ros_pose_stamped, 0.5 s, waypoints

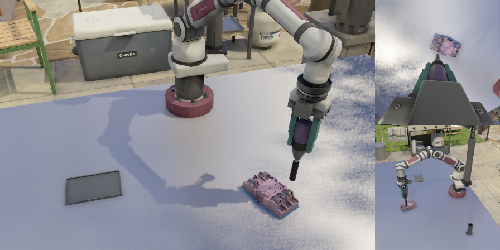R 498 131 180, -1 0 -100, -81 -59 1, 34. Camera 1089 -298 744, -78 21 -59, 27 96 -1
pose: {position: {x: 0.4976, y: 0.1314, z: 0.1801}, orientation: {x: 0.892, y: -0.451, z: -0.006, w: 0.004}}
gripper: {position: 0.0342}

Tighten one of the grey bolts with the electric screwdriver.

pose: {position: {x: 0.5141, y: 0.1177, z: 0.1657}, orientation: {x: 0.893, y: -0.451, z: -0.002, w: 0.003}}
gripper: {position: 0.0241}
